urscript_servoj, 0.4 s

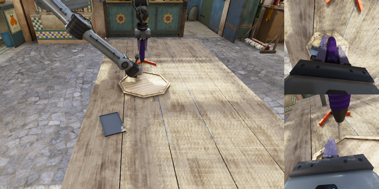R joints 60 11 -117 47 -6 51 -133, 476 59 37, -25 86 -44, 96 28 0, 0. L joints 97 18 -118 91 -64 6 104, 499 90 191, 1 -1 -100, 86 51 0, 33. Torso joints 484. Base. Camera 985 -1005 595, -34 77 -54, 91 41 1
servoj([1.0428, 0.1843, -2.0487, 0.8252, -0.0961, 0.8952, -2.3247]) # right
rq_move(255) # right
servoj([1.6977, 0.3092, -2.0540, 1.5936, -1.1149, 0.1069, 1.8071]) # left
rq_move(164) # left
set_torso([0.484])
set_base([0.000, 0.000, 0.0000])

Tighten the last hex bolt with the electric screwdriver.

servoj([1.0410, 0.1827, -2.0546, 0.8253, -0.1004, 0.8856, -2.3252]) # right
servoj([1.7219, 0.3236, -2.0366, 1.6208, -1.1379, 0.1127, 1.8171]) # left
rq_move(252) # left
